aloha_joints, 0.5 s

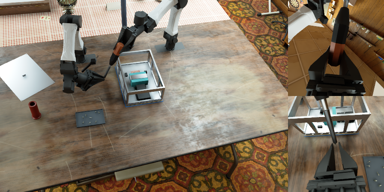R joints -16 15 114 68 37 59, 345 -217 878, 4 81 -58, 99 4 13, 17. L joints 62 -2 119 -33 104 10, 322 -129 1047, 66 -75 9, 75 64 -20, 34. Camera 1401 -410 2071, -58 25 -78, 29 95 9
[1.087, -0.029, 2.079, -0.570, 1.809, 0.176, 0.45, -0.279, 0.265, 1.989, 1.195, 0.653, 1.030, 0.23]

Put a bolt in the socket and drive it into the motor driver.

[1.087, -0.029, 2.079, -0.570, 1.809, 0.176, 0.32, -0.279, 0.271, 1.986, 1.201, 0.653, 1.024, 0.15]
